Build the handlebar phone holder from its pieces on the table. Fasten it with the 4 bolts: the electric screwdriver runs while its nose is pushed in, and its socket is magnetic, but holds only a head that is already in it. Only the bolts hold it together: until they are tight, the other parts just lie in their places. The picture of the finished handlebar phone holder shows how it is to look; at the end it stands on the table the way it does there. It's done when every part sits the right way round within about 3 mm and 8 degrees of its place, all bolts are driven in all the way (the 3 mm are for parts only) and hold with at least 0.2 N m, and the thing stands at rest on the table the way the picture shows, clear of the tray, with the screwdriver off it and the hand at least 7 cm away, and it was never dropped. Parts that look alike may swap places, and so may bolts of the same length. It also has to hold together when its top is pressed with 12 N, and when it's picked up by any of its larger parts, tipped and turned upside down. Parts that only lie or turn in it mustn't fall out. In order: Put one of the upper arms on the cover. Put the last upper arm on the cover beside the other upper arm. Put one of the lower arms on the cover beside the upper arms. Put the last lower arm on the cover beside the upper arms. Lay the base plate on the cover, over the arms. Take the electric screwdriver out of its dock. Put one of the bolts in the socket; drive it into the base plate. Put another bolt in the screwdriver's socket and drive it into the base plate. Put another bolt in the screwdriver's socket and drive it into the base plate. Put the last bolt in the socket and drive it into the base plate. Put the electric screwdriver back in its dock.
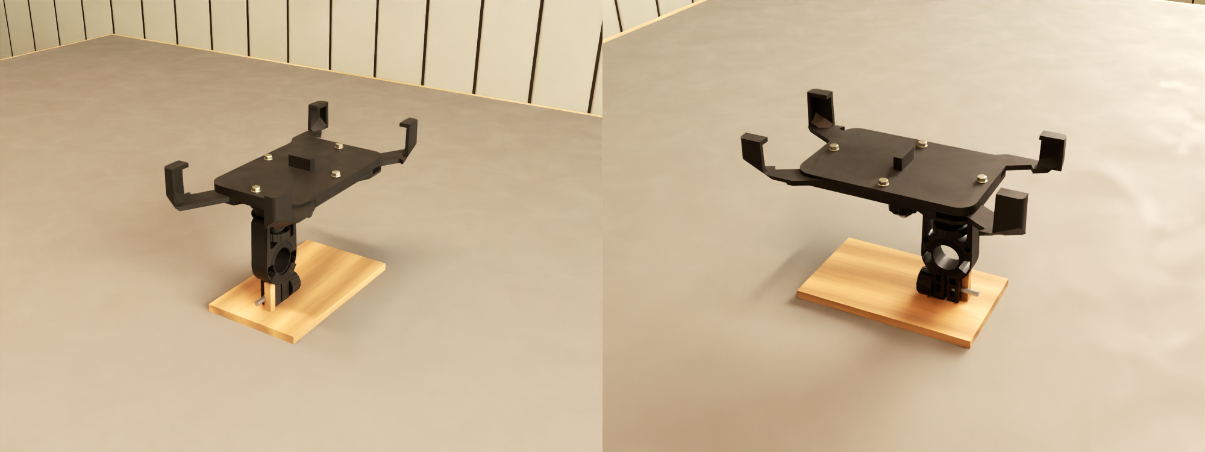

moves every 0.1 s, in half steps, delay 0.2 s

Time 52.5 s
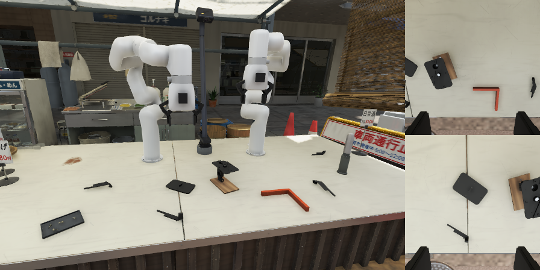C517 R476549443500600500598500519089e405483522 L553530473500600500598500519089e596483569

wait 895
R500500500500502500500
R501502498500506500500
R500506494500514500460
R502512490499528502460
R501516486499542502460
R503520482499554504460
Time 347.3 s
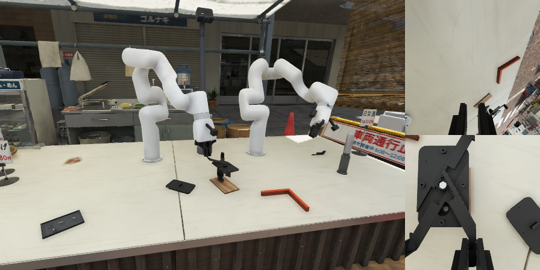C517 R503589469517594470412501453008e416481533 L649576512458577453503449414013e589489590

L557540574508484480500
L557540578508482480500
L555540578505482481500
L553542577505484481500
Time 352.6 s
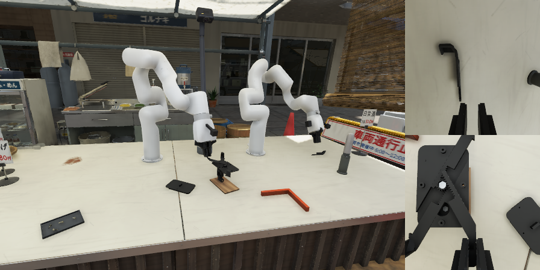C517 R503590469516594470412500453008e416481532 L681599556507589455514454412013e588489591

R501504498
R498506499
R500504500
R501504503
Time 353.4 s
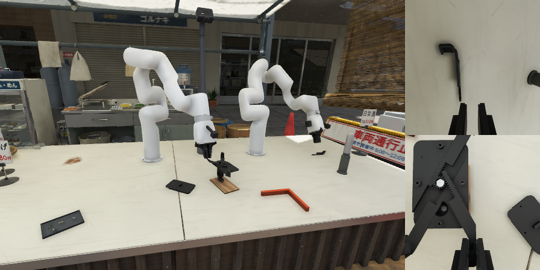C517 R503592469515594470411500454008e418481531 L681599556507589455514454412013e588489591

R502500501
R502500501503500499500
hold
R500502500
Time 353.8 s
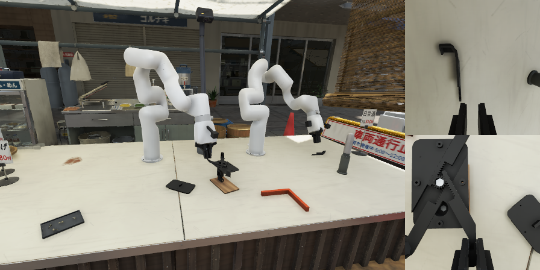C517 R503592469514594470411499455008e419481531 L681599556507589455514454412013e588489591

hold
R498502499500498500500
hold
R498500499501496503500
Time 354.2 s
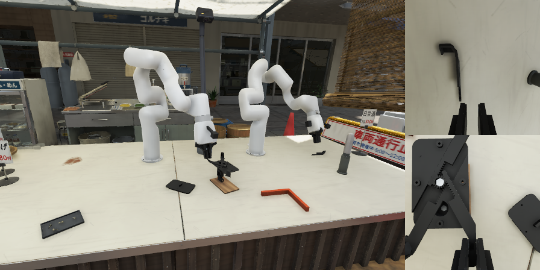C517 R503592469515594471411500455008e418481531 L681599556507589455514454412013e588489591

hold
R501502498
hold
hold
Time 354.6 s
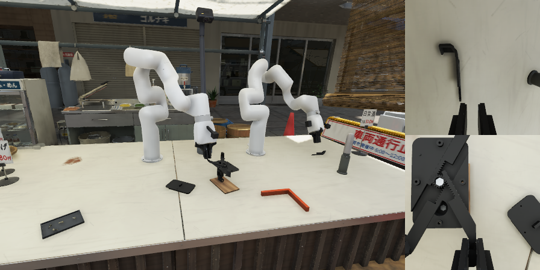C517 R503592469514595471412499453008e419481531 L681599556507589455514454412013e588489591

R500502500
hold
R499502502502502501500
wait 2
R500502500
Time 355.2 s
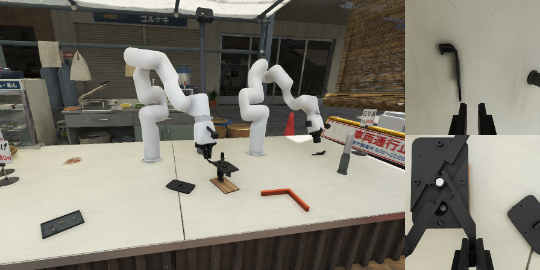C517 R503592469514595471411499454008e419481531 L681599556507589455514454412013e588489591

hold
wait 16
R500500500500500500514
R500500500500500500513
hold
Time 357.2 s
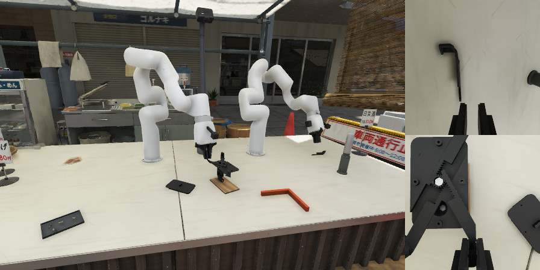C517 R503592469514595471411499454008e419481531 L681599556507589455514454412013e588489591

hold
hold
R500500500
hold
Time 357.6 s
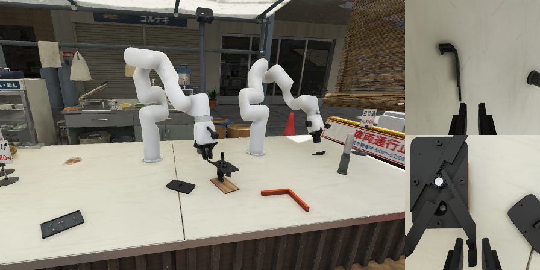C517 R503593469514595471411499454021e419481531 L681599556507589455514454412013e588489591

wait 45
L502504501
L504508500
L506518500
L510528502501498498500
L514538503
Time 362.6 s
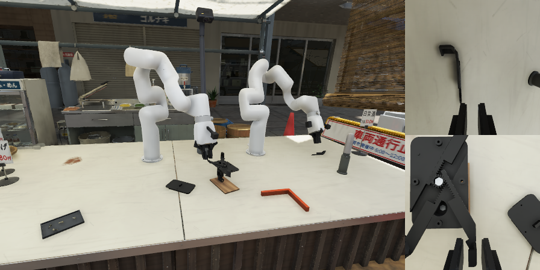C517 R503593469514595471411499454021e419481531 L682601556507589455514454412013e590490591

L517544500
L515546500
L512544498
L510536495501498498500
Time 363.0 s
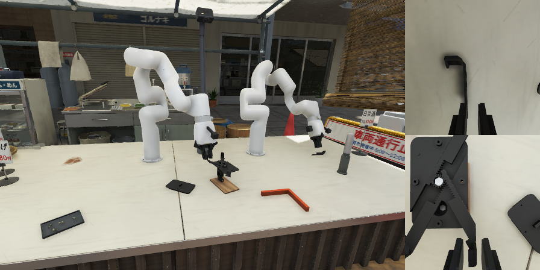C517 R503593469514595471411499454021e419481531 L685610556507589455514454412013e599493594

L507528492
L503520493
L502514494
hold
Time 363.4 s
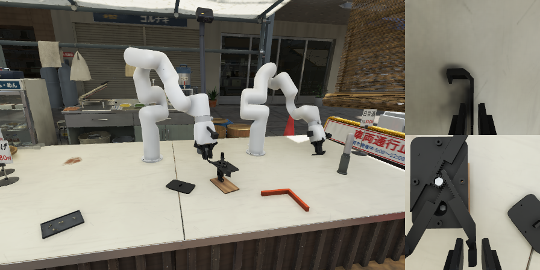C517 R503593469514595471411499454021e419481531 L687616555508589455515454412013e604496597

L500502496
hold
hold
hold
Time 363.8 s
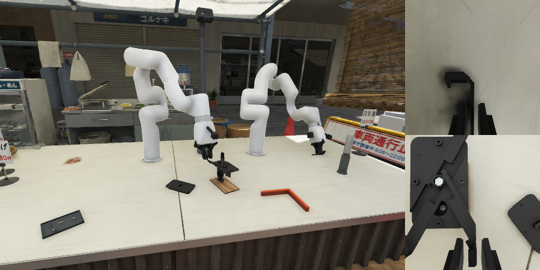C517 R503593469514595471411499454021e419481531 L687617554508589455515454412013e605496597

L499500502500500500487
hold
hold
hold
hold
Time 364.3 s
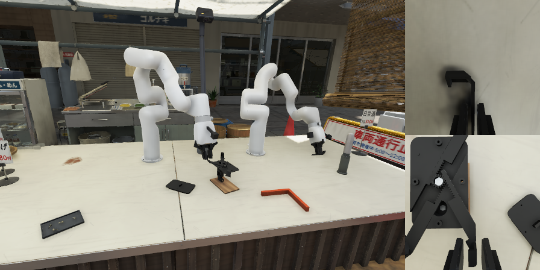C517 R503593469514595471411499454021e419481531 L687617554508589455515454412003e605496597

hold
hold
hold
hold
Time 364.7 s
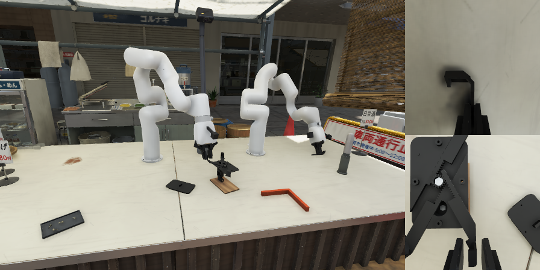C517 R503593469514595471411499454021e419481531 L687617554508589455515454412002e605496597

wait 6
L500494500
L500484500
L503472499
L501462498
L500456500
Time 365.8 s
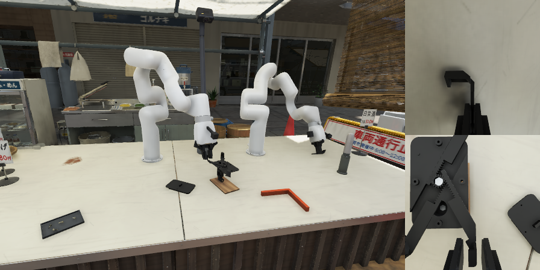C517 R503593469514595471411499454021e419481531 L687614554508589455515454412002e603494596

L500460500
L500470500
L500480500
hold
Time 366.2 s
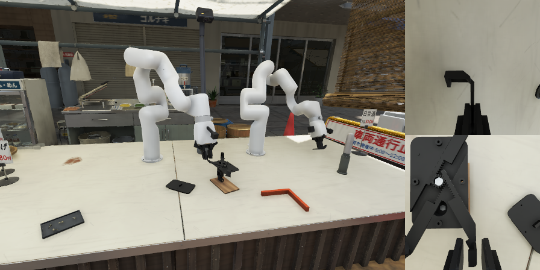C517 R503593469514595471411499454021e419481531 L687606554509589455515454412002e597491592

hold
L500500500
hold
hold
hold
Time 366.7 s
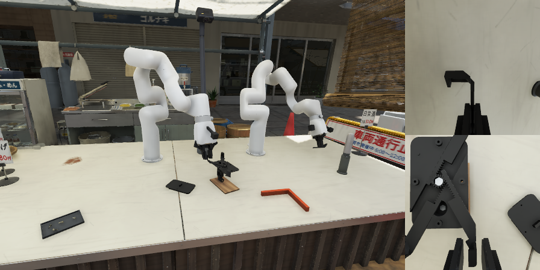C517 R503593469514595471411499454021e419481531 L687605554508589455515454412002e597491592

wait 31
L496496494501504498500
L489492485501510498500
L477484472500518494500
L468478462499526491500
L457470446501538487500
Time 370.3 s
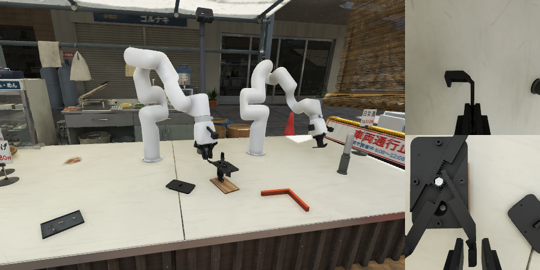C517 R503593469514595471411499454021e419481531 L685604552507589455510454412002e594490592

L448464436500546485500
L442460430498550484500
L439458431498550484500
L440456429498552482500
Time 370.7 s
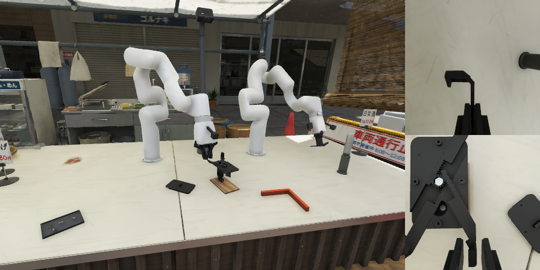C517 R503593469514595471411499454021e419481531 L675597540504589454479455413002e584491594

L440458429497552481500
L439458426494552483500e478534545
L439458426494550483500
L441458427494550483500
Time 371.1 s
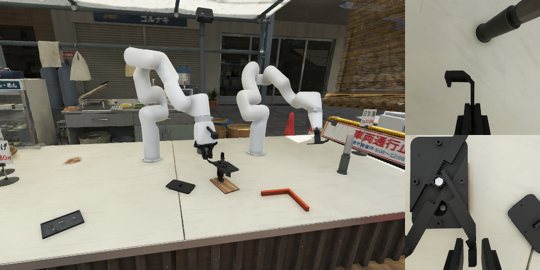C517 R503593469514595471411499454021e419481531 L663588525498588452443460428002e576497602

L440458429494550483500
L438458428492552482500
L438460428492550482500
L439458426490550481500
